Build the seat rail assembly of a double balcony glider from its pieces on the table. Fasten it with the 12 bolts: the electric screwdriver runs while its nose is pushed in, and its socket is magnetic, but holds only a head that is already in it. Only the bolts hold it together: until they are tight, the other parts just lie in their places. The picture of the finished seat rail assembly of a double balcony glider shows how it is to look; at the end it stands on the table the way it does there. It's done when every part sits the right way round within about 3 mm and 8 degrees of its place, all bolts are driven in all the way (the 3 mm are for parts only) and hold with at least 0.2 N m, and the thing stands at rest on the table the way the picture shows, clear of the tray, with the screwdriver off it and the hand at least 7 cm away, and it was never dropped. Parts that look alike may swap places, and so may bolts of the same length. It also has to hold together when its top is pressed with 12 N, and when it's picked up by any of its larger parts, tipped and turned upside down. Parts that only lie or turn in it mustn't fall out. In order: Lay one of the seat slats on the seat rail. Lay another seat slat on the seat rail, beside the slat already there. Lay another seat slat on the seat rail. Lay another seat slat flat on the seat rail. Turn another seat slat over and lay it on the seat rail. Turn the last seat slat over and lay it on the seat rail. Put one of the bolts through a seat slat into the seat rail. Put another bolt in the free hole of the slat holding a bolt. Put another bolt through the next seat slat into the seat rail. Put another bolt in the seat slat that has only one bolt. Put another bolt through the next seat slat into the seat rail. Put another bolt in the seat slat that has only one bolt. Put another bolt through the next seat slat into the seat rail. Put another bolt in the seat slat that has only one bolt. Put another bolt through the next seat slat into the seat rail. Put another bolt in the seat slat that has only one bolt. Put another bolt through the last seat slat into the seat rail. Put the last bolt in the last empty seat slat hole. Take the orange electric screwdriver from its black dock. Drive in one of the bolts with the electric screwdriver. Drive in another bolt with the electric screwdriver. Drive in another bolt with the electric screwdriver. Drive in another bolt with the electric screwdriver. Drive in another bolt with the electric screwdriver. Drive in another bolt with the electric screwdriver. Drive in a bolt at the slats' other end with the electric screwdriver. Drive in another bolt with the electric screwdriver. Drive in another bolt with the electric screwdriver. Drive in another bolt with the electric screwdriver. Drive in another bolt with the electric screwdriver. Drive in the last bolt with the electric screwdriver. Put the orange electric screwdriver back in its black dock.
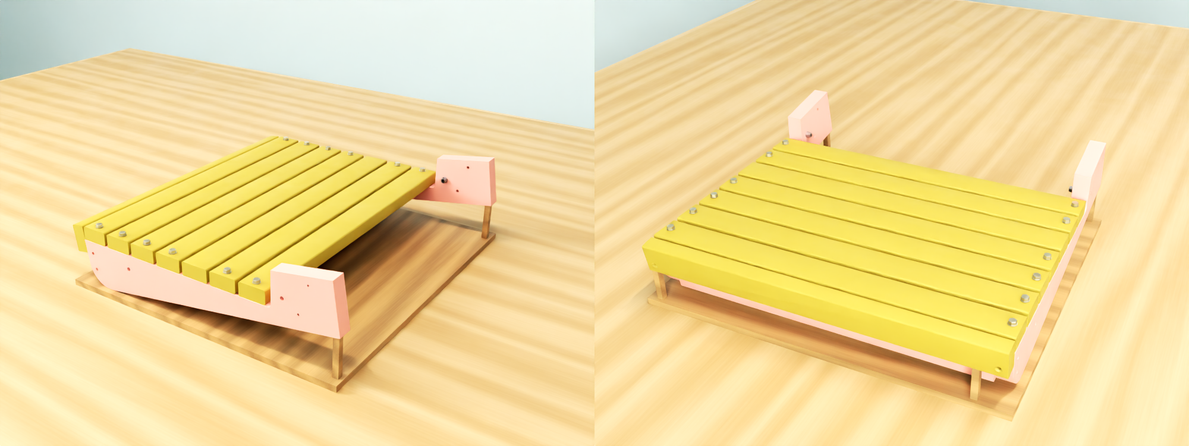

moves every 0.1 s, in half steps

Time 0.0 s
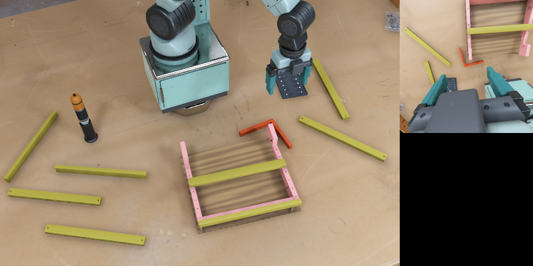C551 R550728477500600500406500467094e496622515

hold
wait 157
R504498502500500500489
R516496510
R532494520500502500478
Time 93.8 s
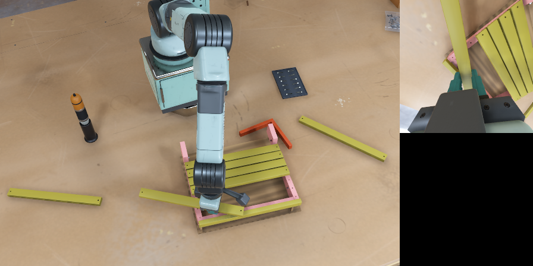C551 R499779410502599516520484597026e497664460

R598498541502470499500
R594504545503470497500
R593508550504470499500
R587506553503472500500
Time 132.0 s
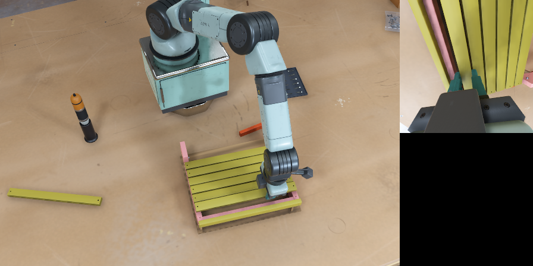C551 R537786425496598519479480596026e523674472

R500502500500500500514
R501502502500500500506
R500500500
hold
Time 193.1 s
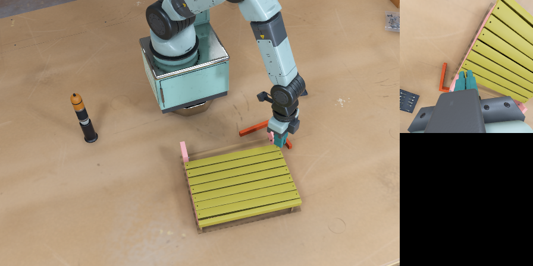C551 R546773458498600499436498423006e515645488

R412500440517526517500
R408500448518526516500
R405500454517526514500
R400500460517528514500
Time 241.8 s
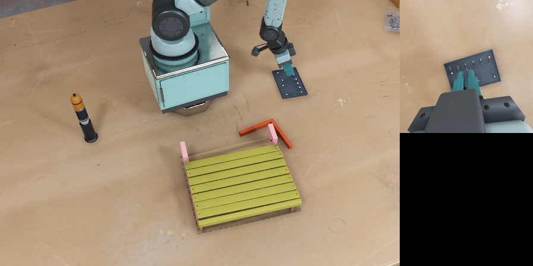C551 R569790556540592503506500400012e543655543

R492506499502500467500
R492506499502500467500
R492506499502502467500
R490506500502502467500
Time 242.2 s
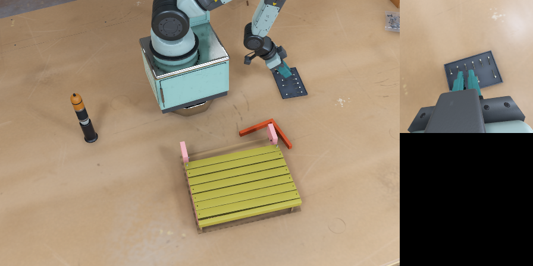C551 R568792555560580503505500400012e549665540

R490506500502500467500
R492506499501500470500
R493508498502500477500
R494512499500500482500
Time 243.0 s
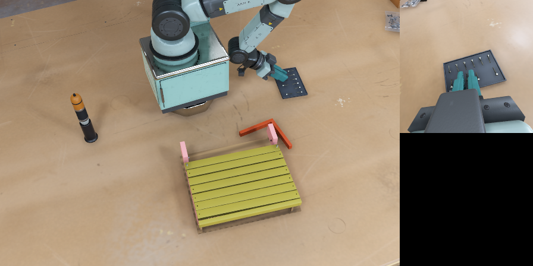C551 R565796555577564505506500400012e556685543

hold
R500500500
Re501502489
hold
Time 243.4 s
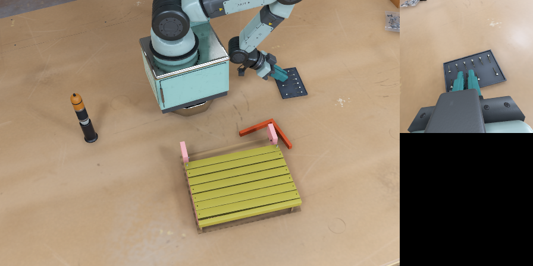C551 R565796555576564504506500400012e556685542

hold
R500502500
R500506500
R501508502
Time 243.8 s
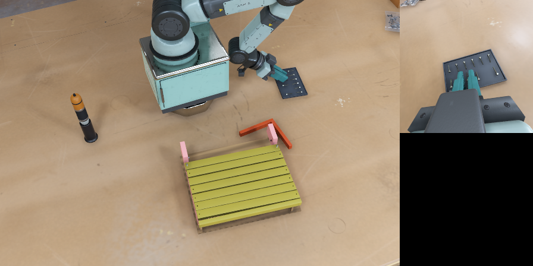C551 R565797555576564504506500400012e556686541

R501508502
R500506500
R500506500
R500506500
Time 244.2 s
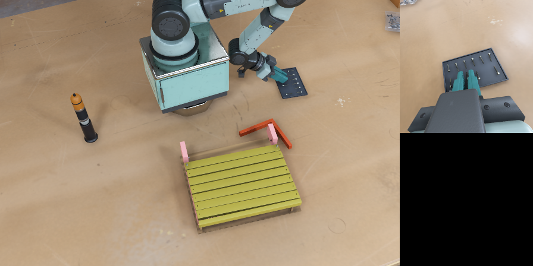C551 R566798555577564504506500400012e557688541

R500506500
R500500500
hold
hold
hold
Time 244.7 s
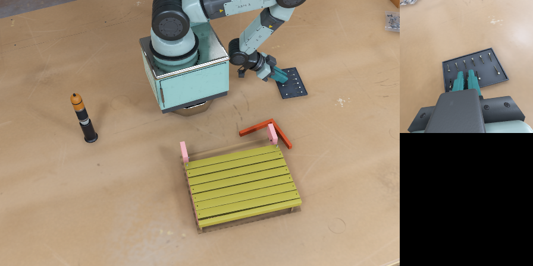C551 R566798555577564504506500400012e557688542

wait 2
R500500500500500500497
hold
R500500500500500500497
hold
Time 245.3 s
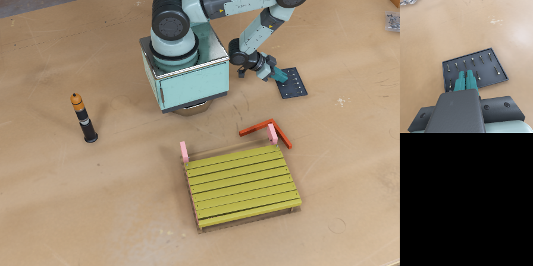C551 R566798555577564504506500400006e557688542

hold
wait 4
Re501502492
hold
hold
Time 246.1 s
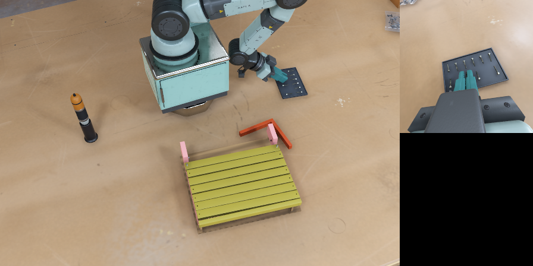C551 R566798555577564504506500400006e557688540

hold
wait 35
R500492500
R502476499
R506460492501504502500
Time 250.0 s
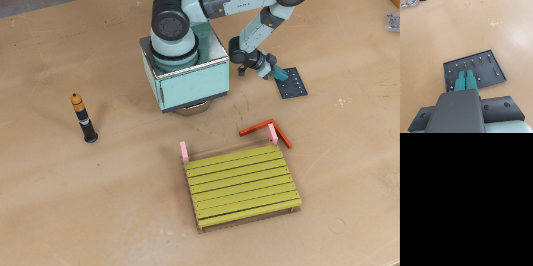C551 R566795555576564504505500400006e556686540

R515446480505510503500
R524446462509516508500
R531452441515524511500
R533462424519530513500
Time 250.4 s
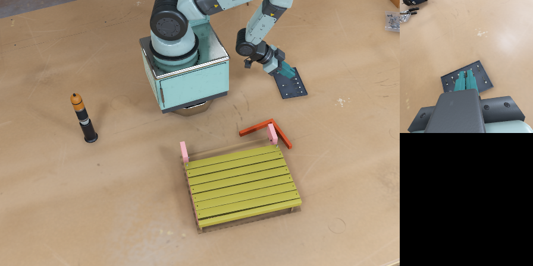C551 R571784545572569499491508401006e551669531

R532468409523534515500
R525472404523536515500
R518474399521538513500
R511480397523538512500
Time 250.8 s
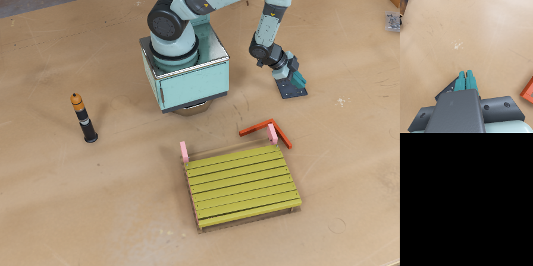C551 R576778525564577493463522410006e539655514

R504484398523538512500
R497488399523536512500
R487492399525536511500
R479494398525538511500
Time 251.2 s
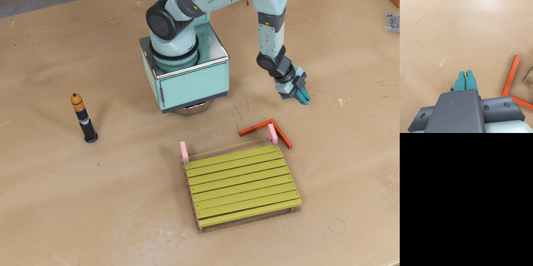C551 R575776503555583491438533428006e527649498

R473492401523538509500
R466492399525540508500
R462494404524540507500
R459494409524538507500
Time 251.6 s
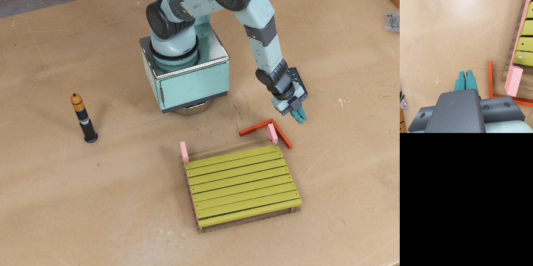C551 R568775482547588491419539456006e514647484

R452492413524538507500
R444492416525538505500
R437494417525540505500
R431498419524540504500
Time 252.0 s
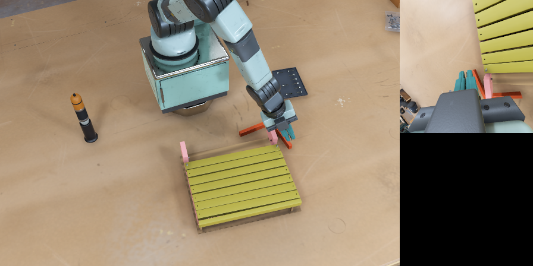C551 R555773464541591495409540488006e498646474

R427502428524538504500
R420504431525540502500
R418504438524540501500
R417502446524540501500
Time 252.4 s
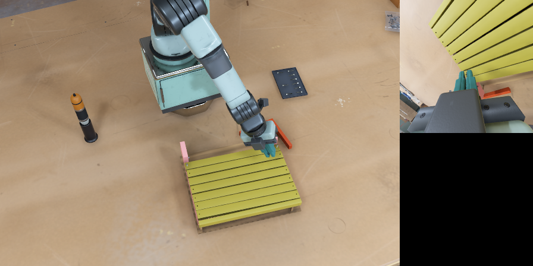C551 R538774450539592500410538523006e481648466

R412500453524538501500
R408498457526540500500
R407496460526540500500
R407498465526540500500
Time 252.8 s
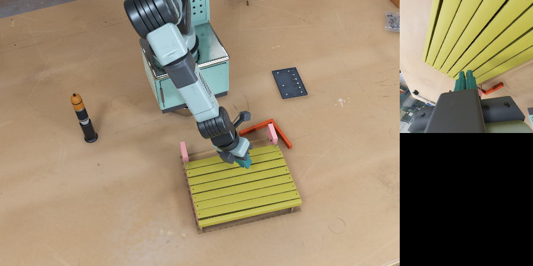C551 R519773441540591506422531554006e465650464

R405500472524540498500
R401502480526540497500
R402502488526540497500
R402506498525540495500
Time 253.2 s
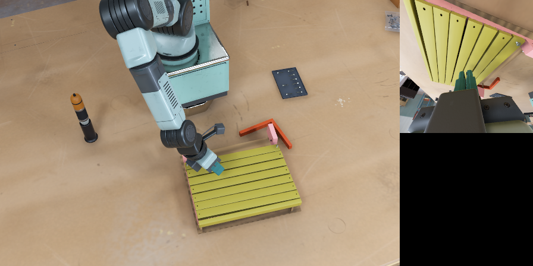C551 R498773437545589510443519580006e450651465

R405508508525540495500
R412508513525538495500
R418508513522534495500e439514514
R428512513519528495500
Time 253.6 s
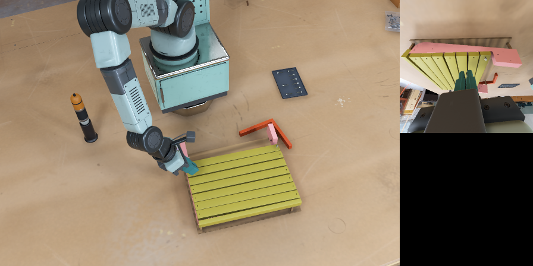C551 R479775439551585512467506594006e437653468

R441518513515524496500
R459518510510518497500
R474516509507510499500
R485512507504506499500
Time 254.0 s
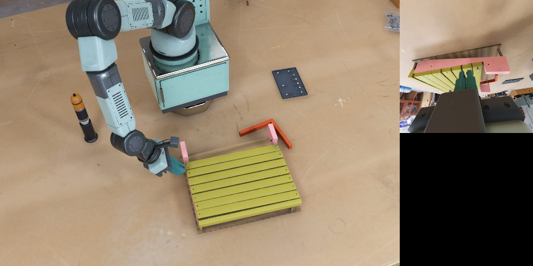C551 R471779441554583512478500598006e429657469

R495504504
R498500501
hold
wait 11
R503502500
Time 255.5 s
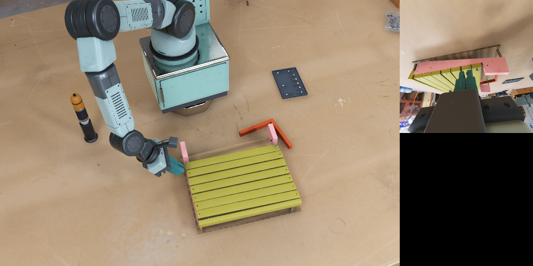C551 R471779442555583512479500598006e428657469

R514506501
R524510504
R522512505
R513510503
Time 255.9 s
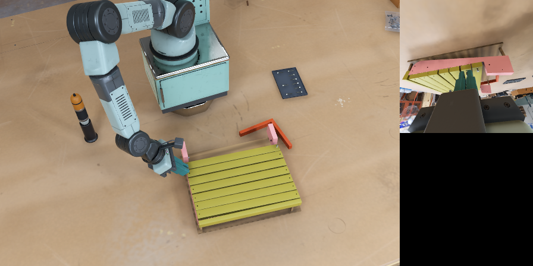C551 R475781442555583512479500598006e429658467

R506506501
hold
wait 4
R500502500
R500504500
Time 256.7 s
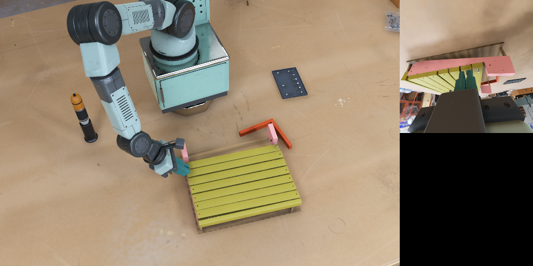C551 R475782442555583512479500598006e430659467

R500504500
R500504500
R500504500
R500504500
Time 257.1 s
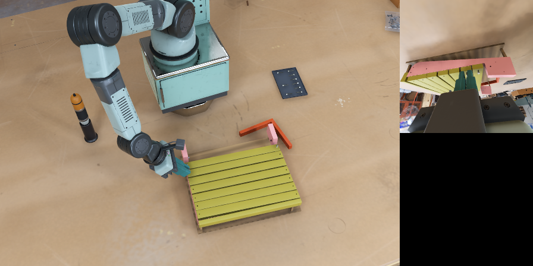C551 R475783442555583512479500598006e429660466

R500506500
R500510500
R500512500
R500510500
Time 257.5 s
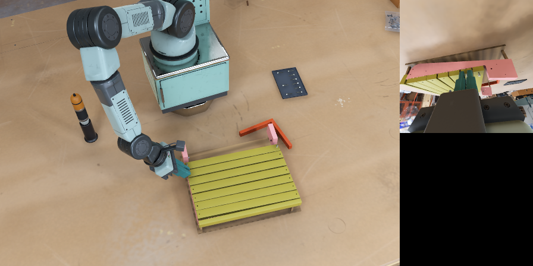C551 R475785442555583512479500598006e429662466

R500506500
hold
hold
hold
Re526492491
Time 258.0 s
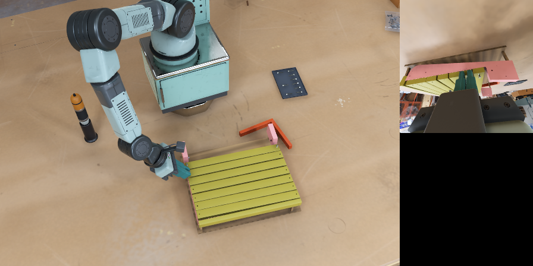C551 R475785442555583512479500598006e429662465

R500500500500500500505
hold
hold
hold
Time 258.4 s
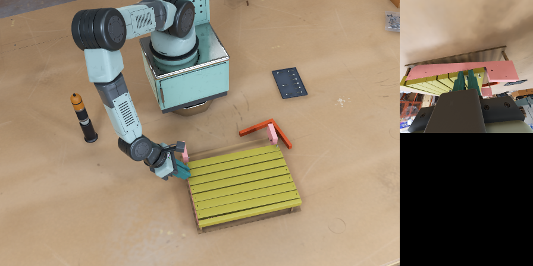C551 R475785442555583512479500598011e432661464

hold
hold
hold
hold
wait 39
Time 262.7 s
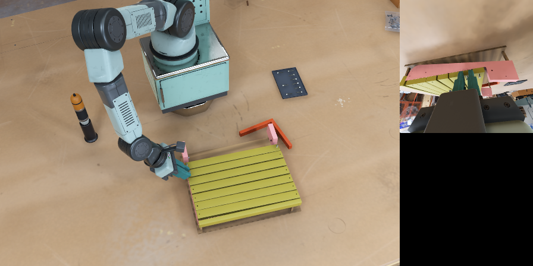C551 R475785442555583512479500598011e432661464

R497490500
R494474499
R500462500498494501500
R511454501496488501500
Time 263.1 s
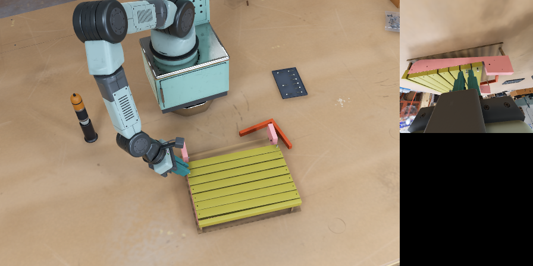C551 R475780442554583513476500597011e433657466

R538456502491478502500
R562462503487468503500
R583472507483458504500
R591478510481452505500
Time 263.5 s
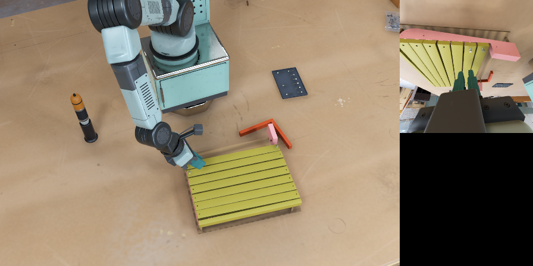C551 R489772443548586517453510588011e444650468

R596482519480448504500
R595484531478448502500
R593484535478448502500
R591486539478448502500
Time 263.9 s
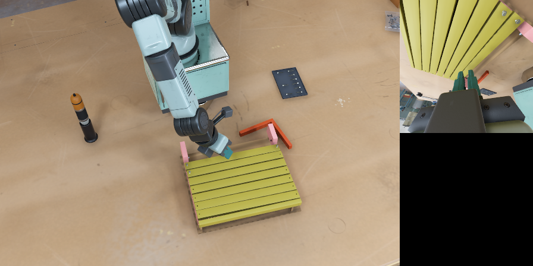C551 R509769450539590520423520561011e459645468

R592490543479446499500
R586496548479448499500
R582498549480448501500
R586496554482448500500
